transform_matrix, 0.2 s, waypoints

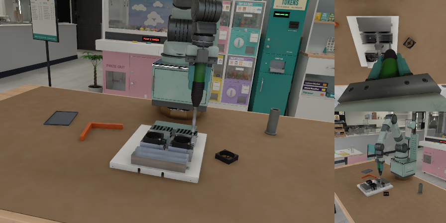R 377 94 232, 0 0 -100, -17 99 0, 37. Camera 1210 152 428, -93 -17 -33, -20 98 7
matrix: -0.986 -0.167 0.000 0.377 -0.167 0.986 0.000 0.094 0.000 0.000 -1.000 0.232; gripper: 0.037

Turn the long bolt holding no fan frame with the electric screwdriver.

matrix: -0.979 -0.201 0.000 0.377 -0.201 0.979 0.000 0.094 0.000 0.000 -1.000 0.232; gripper: 0.000
